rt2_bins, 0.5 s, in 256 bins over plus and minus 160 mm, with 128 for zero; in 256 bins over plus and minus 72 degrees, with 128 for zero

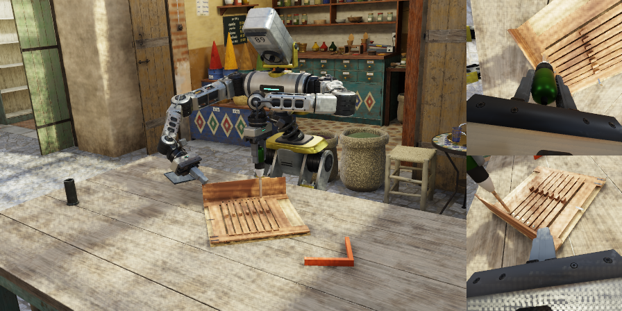R 566 -12 101, 1 85 -52, 100 -1 0, 0. L 446 151 173, 1 0 -100, 100 0 1, 35. Base. Camera 1705 1019 677, -75 -59 -30, -60 80 -6

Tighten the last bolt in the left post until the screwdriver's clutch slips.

0 128 128 128 128 128 128 255 128 128 123 128 128 128 196 128 128 128
